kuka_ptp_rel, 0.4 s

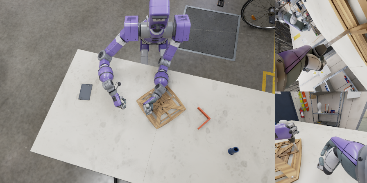R joints 57 48 -18 94 72 -59 24, 581 -241 83, 0 58 -82, 100 0 0, 0, tips 18 36 106, 18 58 108, 6 43 74, -10 40 66. L joints 54 -21 -7 85 -151 33 47, 691 -60 144, 99 9 -6, -9 100 4, 0, tips 35 -64 102, 20 -39 67, 6 -38 66, -10 -35 60. Torso joints 357. Base. Camera 1170 -88 1689, -40 -4 -92, -1 100 -3

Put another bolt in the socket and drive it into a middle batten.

L: PTP_REL {A1 0.07, A2 0.00, A3 0.17, A4 -0.06, A5 0.20, A6 0.07, A7 -0.24}
